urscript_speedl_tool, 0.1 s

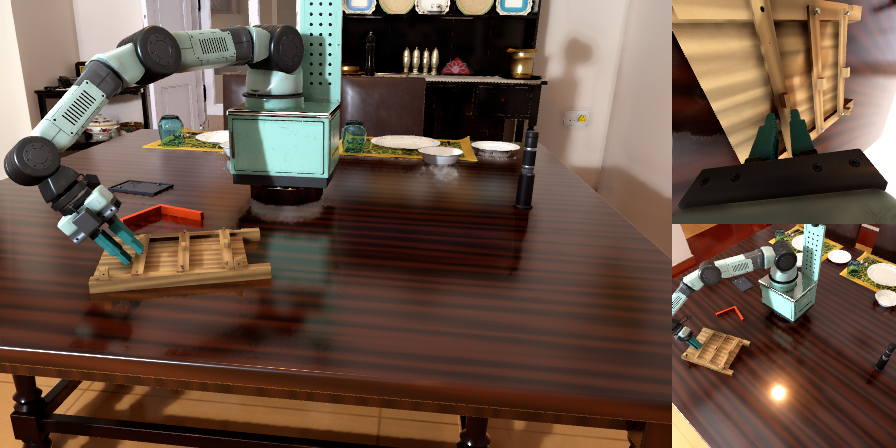R -371 390 954, 61 78 14, 76 -63 18, 20. Camera 429, 0 33 94, 100 -1 0

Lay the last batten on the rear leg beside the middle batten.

speedl(in_tool([-0.003, -0.008, -0.027, 0.07, 0.05, 0.03]), a=5)
rq_move(200)
